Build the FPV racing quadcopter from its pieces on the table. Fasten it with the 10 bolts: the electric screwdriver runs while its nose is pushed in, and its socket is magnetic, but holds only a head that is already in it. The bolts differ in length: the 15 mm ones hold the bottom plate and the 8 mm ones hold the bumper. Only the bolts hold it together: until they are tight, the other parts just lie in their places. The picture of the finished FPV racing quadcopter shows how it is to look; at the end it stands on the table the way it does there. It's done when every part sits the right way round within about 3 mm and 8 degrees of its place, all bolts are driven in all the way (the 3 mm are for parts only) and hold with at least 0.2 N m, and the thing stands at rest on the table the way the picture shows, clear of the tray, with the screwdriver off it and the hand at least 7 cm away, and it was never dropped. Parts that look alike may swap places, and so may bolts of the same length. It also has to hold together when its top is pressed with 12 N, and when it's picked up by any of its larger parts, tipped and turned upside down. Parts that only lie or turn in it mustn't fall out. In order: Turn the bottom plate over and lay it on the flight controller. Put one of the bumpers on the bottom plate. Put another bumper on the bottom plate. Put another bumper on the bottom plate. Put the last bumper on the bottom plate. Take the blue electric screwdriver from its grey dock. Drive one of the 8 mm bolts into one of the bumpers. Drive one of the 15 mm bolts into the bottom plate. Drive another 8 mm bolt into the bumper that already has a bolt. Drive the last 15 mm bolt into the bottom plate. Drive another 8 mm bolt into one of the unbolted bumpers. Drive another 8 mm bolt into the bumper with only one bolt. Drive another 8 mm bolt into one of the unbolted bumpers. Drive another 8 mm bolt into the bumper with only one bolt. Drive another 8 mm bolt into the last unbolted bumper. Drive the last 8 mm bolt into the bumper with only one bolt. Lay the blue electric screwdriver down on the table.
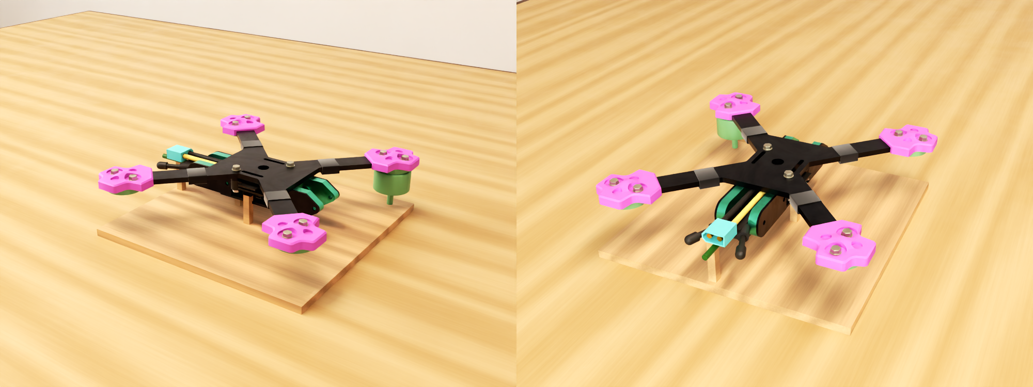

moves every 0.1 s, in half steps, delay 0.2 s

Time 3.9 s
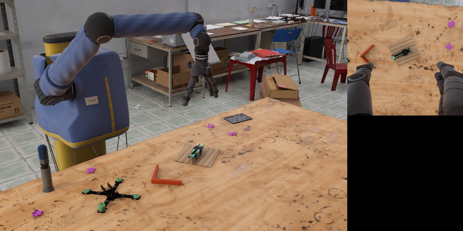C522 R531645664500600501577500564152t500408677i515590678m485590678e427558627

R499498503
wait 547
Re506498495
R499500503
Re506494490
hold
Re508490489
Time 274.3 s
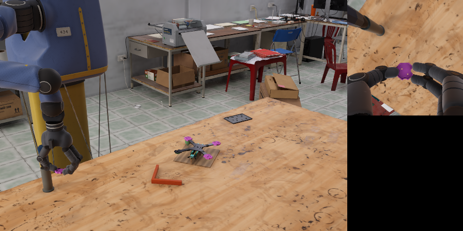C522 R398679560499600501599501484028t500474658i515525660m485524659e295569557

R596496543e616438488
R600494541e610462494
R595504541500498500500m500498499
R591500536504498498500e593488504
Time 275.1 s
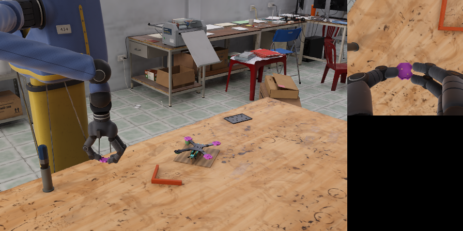C522 R438678574500599511599502485028t500474658i515525660m485524659e336553554

R588504526549498492500
R594514528551498491500
R595522527553500490500
R588538526554502492500e596576529
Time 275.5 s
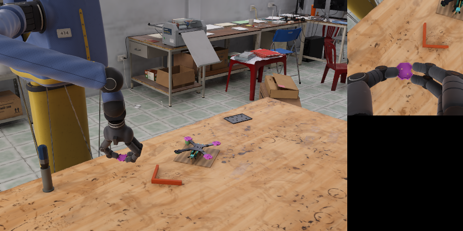C522 R455678579504591540599502486028t500474658i515525660m485524659e348562556

R576554523549500492500
R564566522548500493500
R547568519541500493500
R535562512537502493500e615566564
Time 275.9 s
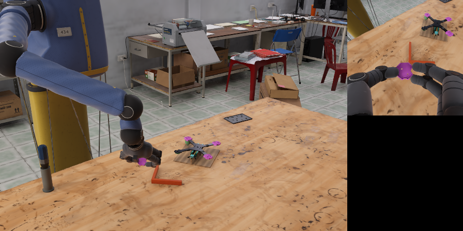C522 R473690585509567574599502487028t500474658i515525660m485524659e370577564

R527560509533502495500e614556571
R525560510533502495500e612564579
R525560510533500495500m500498500
R520552510527500496500e569600582
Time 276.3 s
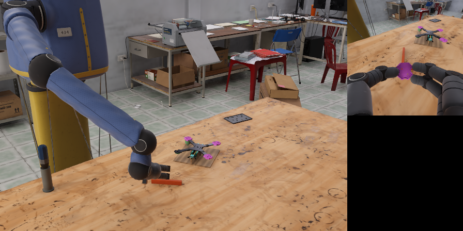C522 R479702586512546588599501486027t500474658i515525660m485524659e393590578

R515544513521500497500
R504532509513502498500e509576542
R499528512
R498516505
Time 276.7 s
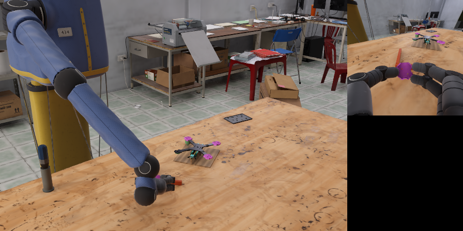C522 R482710588511534594599501488027t500475658i515524660m485524659e403607591

Rm500497499
hold
hold
hold
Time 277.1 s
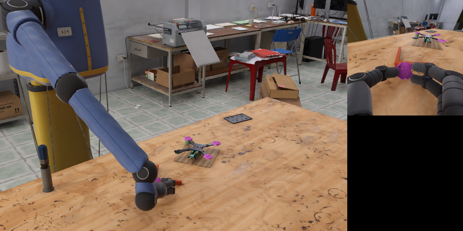C522 R482713588512534593599501487027t500474658i515524660m485523659e402609592

hold
R497496504
hold
hold
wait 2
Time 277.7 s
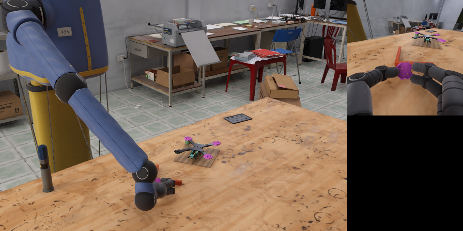C522 R482713588512534593599501487027t500474658i515524660m485523659e402609592

hold
R496500515e492508497
R495506531e481500483
R497508539499502498500
R501508539
R500506533
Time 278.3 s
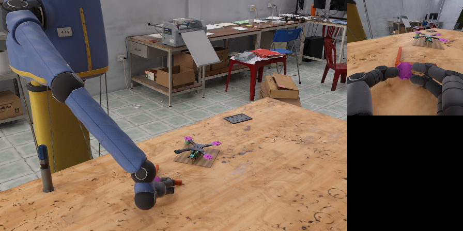C522 R482714593512534593599501487027t500475658i515524660m485523659e398607587

R500506527
R500504518
R500502513t500502500
R498498510t500501500i500499500m500499499
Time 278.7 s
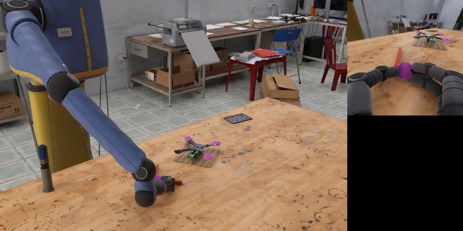C522 R482716598513534593599501486027t500475658i515524660m485523659e397607586

R498498505t500499500i500501500m500501500
Rt500498500i500502500m500502500
Rt500497500i500504500m500503500
Rt500495500i500505500m500505500
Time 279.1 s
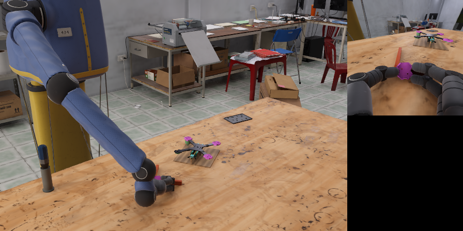C522 R482717598513534593599501486028t500474659i515525660m485524659e396607586

Rt500494500i500506500m500508500
Rt500495500i500505500m500509501
Rm500507501
Rm500505501
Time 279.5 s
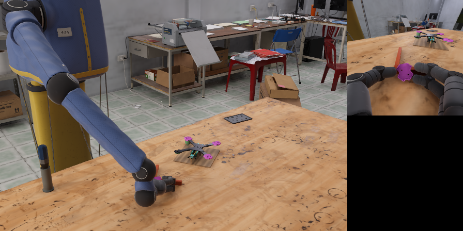C522 R482717598513534593599501486041t500467659i515531660m485531659e396607586

R500496504
hold
hold
Rm500498500
Rm500497500
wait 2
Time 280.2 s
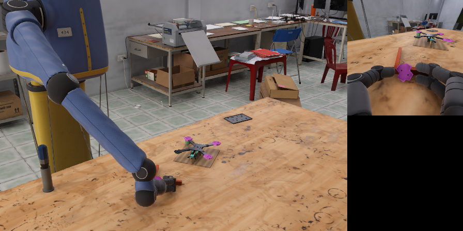C522 R482716599513534593599501486045t500466659i515532660m485535660e396607586

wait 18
R497492499
R496482491
R492474488498500501500
R491470495494500501500
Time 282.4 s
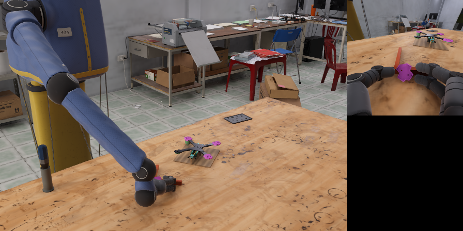C522 R482716598513534593599500486044t500466659i515532660m485533660e396606585

R491472504486500502500
R494476510477500502500
R491480518467500505500
R490476520457500507500e443432450
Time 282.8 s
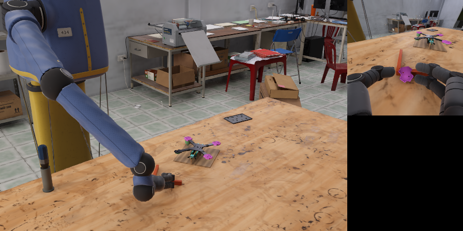C522 R480711597513541591599501486044t500466659i515532660m485533660e389597578

R488476526451498508500
R490478529448498507500
R491486536448500507500
R492490535449500505500
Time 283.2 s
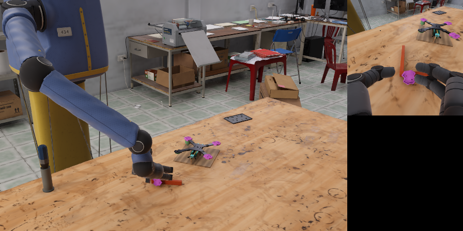C522 R478708601509567574599501486044t500466659i515532660m485533660e377583568

R491498537450500506500
R491502537448500507500e529452506
R492506535452498507500
R495508527459498507500
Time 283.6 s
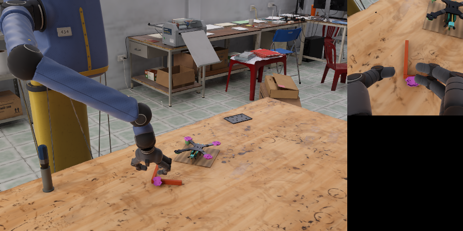C522 R476708608505591541599501486044t500466659i515532660m485533660e376573566

R498512519469500504500
R499514512475500503500
R499516507483500502500
R498518505
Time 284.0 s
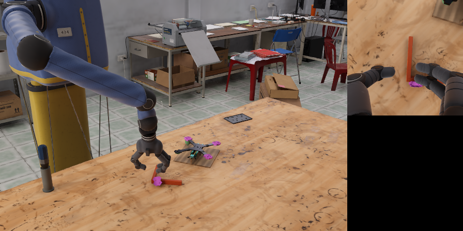C522 R475711611502598519599501486044t500466659i515532660m485533660e384569569

R496516500
R497508493
R496500487
R498496486e500496500
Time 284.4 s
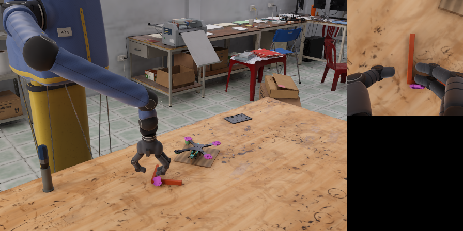C522 R474715611501599514599501486044t500466659i515532660m485533660e386571570

R497496484
R498496481
R494498478
R496496473t500501500i500499500m500499500
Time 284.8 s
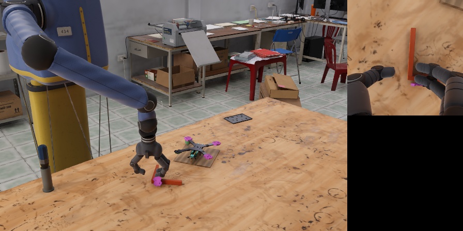C522 R474715607501599514599501486044t500466659i515532660m485533660e384569569

R499494476
R506488480
R513486476496500502500
R520488468490500503500
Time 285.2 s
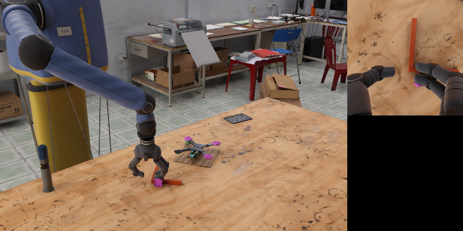C522 R473714602502599514599500486043t500467659i515532660m485532660e383569569

R524490466486500502500e537486518
R526492465483500502500
R521496470485500501500
R516498477487500502500
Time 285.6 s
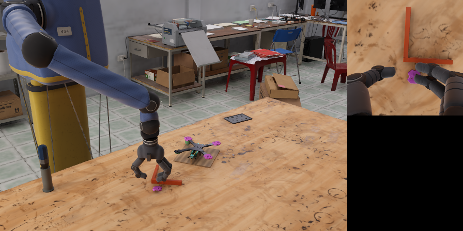C522 R478712595500600508599501486042t500467659i515532660m485532660e389565571

R508500489
hold
hold
hold
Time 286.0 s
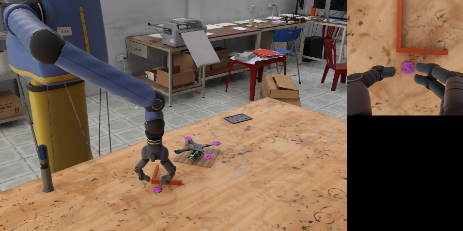C522 R480713590499600501599501486042t500467659i515532660m485532660e392565573

R501496502
hold
hold
R499498503
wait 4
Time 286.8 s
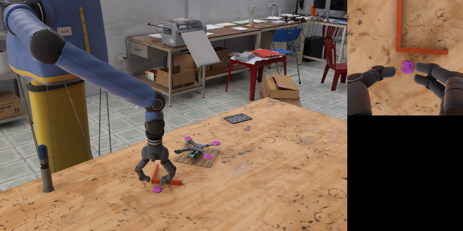C522 R480713590499600501599501486042t500467659i515532660m485532660e392565573

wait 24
R502504499
R505518493
R509528491
R509530496e517524512
R506524499
R501516502
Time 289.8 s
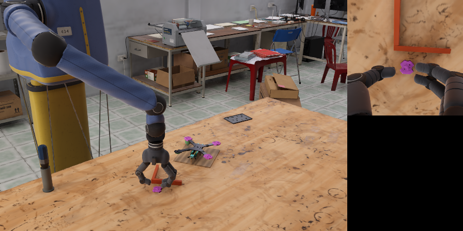C522 R482717588499600501599501486042t500467659i515532660m485532660e394569574

R500510500497502499500
R498508501
R499506503
R499502503500500500500
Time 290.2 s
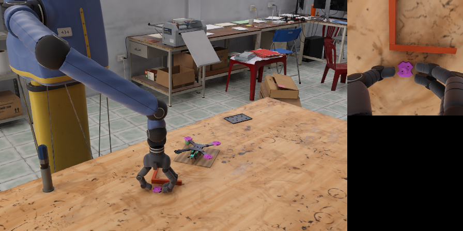C522 R482721588499600500599501485042t500467659i515532660m485532660e394571575

hold
R499500503
hold
Rt500506500i500496501m500496501
hold
Ri500495500m500495500
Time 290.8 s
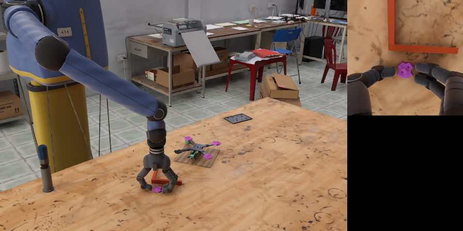C522 R482721588500600500599500485038t500470659i515530660m485530660e394571575

Rt500503500i500495500m500495500
Ri500495500m500495500
Rt500502500i500496500m500495500
Rt500498500i500499500m500501500
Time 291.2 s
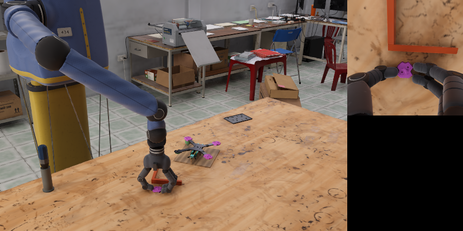C522 R482722588500600500599500485029t500474659i515525660m485525660e394571575

Rt500500498i500499499m500499499
R497496504t500501498i500498499
R501488506t500503499i500497499m500497499
R504476509
R508468512
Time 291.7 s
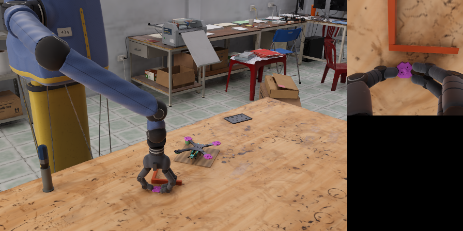C522 R482720588499600500599501485029t500473658i515524660m485525659e394571575

R506462513500496500500
R504462513500488500500e508472503
R506458517500478500500
R512454525501466502500
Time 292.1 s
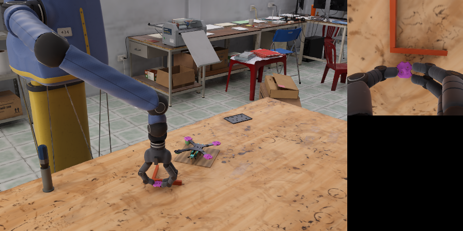C522 R483713591500600500600500491029t500473659i515524660m485525659e394566575

R516452537501454502500
R521450548500446500500e532452520
R524454555500442500500
R529460559500442500500
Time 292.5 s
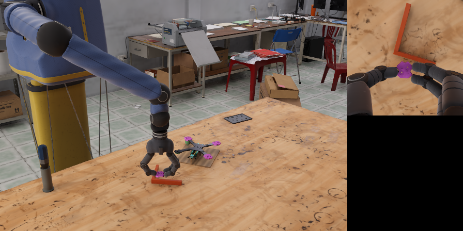C522 R486705597500600500598500520029t500473659i515524660m485525659e399556577

R531474565501442502500e550470538
R535480568500442500500i500498500
R536490574500442500500
R536492576500442500500e557482550
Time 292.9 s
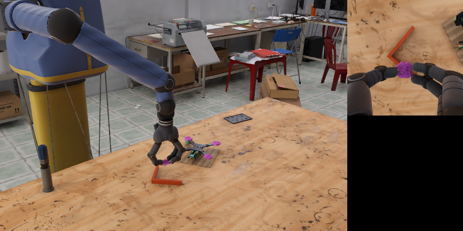C522 R493699610499600500580500560029t500473659i515524660m485524659e408548584

R532498576500440500500
R531496574500440500500
R530498572500442500500e541512540
R531496569500442500500
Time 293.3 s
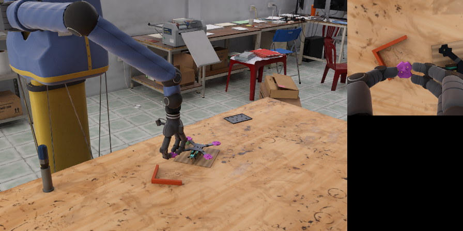C522 R501698627499600501542500591029t500473659i515524660m485524659e420544595

R530498568500442500500e541508543
R530500572500442500500e537520540
R529502575500442500500e532534534
R528502573499444498500e529536533
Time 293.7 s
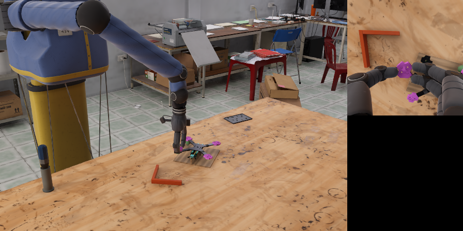C522 R507699641499600501501499600029t500473659i515524660m485524659e428545603

R528498562499450498500e527526533
R518506551500460500500t500504498i500497499e520534524
R514506538500470500500e514532515
R509508529500482500500
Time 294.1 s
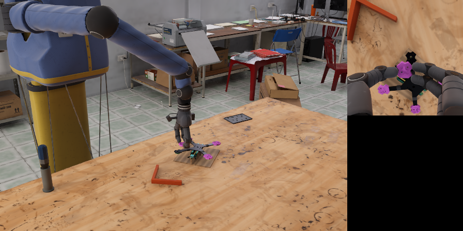C522 R513699653499600501467499594029t500473659i515524660m485524659e433552609

R503518521500490500500
R498516510499496498500
R493516503
hold
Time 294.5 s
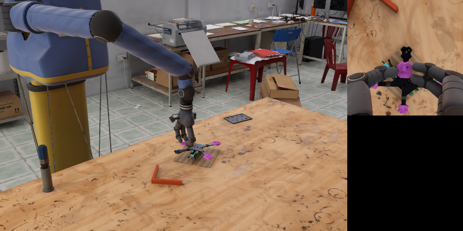C522 R513703656499600501461499592029t500473658i515524660m485524659e435555612

R498500501
hold
hold
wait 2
Rm500498500
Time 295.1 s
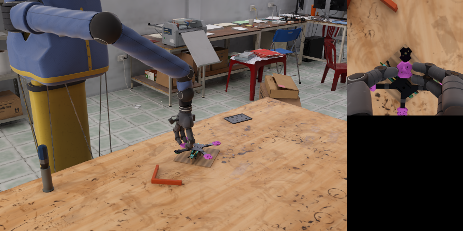C522 R513704656500600501461499592029t500473658i515524660m485524659e435556611

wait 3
Rm500497499
Rt500503499
hold
R496498500496500500500
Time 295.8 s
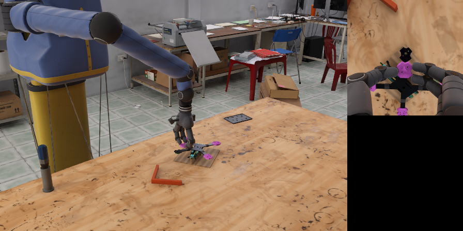C522 R513704656500600501461499592029t500473658i515524660m485524660e435556611

R484502499487500495500
R474508497479500493500e501514502
R467510496473500491500e500532500
R468512498471502492500e502540504
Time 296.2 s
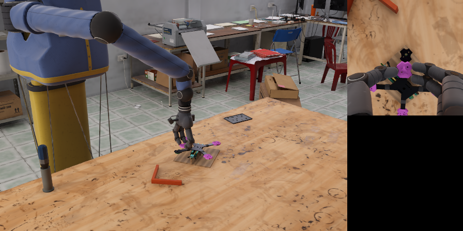C522 R511704656502600495461506592029t500473659i515524660m485524660e435556612

R475508499477502493500e503532507
R480516501485500496500
R491510500492500497500
R498506501
